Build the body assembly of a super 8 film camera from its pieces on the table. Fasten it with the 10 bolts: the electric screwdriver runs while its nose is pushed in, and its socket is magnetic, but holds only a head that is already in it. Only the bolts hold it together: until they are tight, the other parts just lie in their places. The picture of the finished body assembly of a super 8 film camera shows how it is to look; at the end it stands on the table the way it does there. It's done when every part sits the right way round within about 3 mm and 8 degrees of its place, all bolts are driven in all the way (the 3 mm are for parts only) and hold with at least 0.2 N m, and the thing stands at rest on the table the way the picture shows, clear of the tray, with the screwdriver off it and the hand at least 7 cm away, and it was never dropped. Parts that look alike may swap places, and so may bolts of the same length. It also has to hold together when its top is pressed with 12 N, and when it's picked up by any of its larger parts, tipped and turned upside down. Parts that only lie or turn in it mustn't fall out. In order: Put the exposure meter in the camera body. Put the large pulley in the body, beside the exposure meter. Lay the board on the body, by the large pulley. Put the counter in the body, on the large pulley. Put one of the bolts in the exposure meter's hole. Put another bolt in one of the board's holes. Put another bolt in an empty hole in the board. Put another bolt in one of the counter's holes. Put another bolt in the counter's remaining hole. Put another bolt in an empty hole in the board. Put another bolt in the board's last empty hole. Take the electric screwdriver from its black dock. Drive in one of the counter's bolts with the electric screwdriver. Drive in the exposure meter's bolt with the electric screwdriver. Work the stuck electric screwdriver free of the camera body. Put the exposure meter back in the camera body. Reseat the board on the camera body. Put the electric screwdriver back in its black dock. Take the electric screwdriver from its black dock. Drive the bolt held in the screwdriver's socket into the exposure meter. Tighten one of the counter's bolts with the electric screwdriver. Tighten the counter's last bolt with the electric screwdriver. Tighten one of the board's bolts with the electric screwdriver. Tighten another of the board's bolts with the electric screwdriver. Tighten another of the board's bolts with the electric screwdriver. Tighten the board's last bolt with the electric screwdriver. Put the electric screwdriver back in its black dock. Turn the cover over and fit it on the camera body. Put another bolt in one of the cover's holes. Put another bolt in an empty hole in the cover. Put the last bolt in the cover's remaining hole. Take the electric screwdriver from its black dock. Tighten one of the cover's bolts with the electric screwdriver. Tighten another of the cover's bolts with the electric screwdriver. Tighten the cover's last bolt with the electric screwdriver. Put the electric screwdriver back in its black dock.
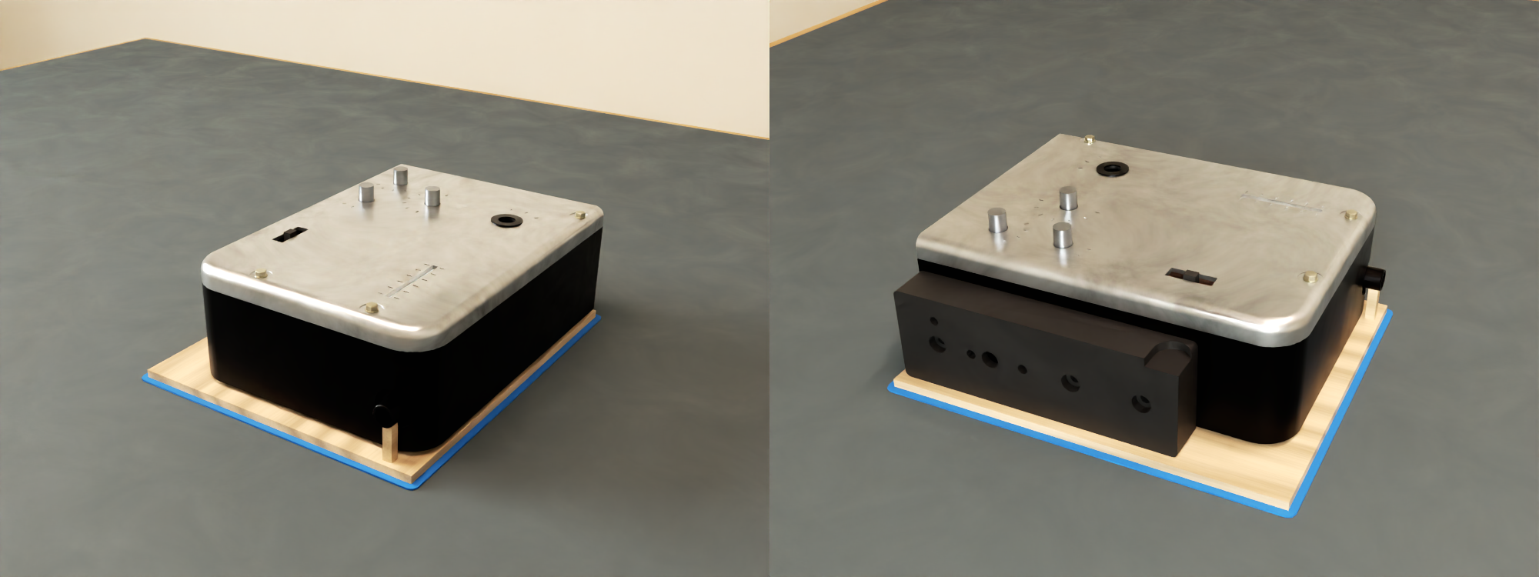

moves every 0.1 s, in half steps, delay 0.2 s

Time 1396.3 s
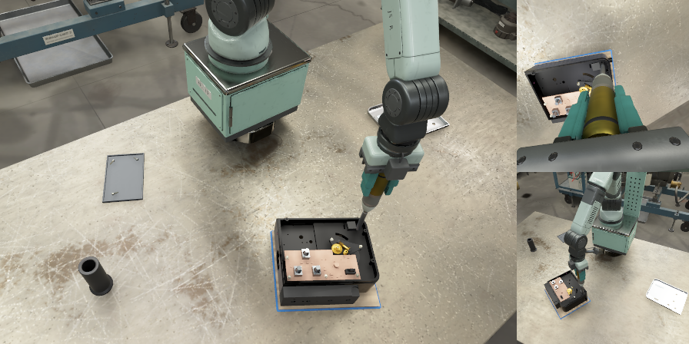C553 R570655357505600495600495507033e544541415

hold
R501502502499496498500
R501502502499484498500
R502502499500474500500
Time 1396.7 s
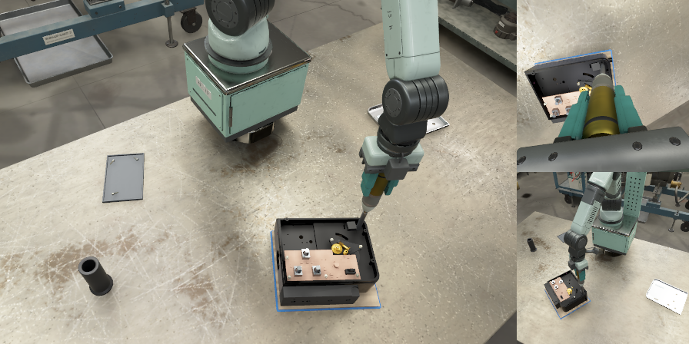C553 R570655357505600495600495508033e544541415

R502504499500468500500
R500504500497466499500
R500502500497466499500
R500502500498466501500
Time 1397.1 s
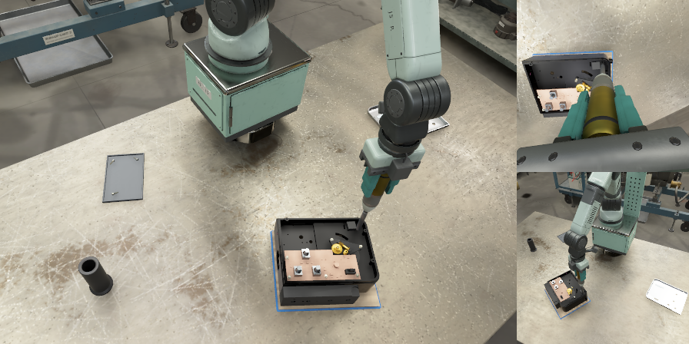C553 R570655357505600496597496524033e543541414

R500502500498466501500
R500502500498464501500
R497506499498464501500
R499502498498470501500
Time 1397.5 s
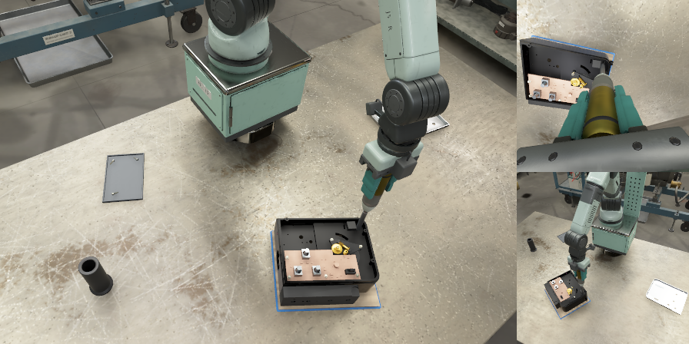C553 R570655357505600495587498550033e540540412

R498502501498482501500
hold
hold
hold
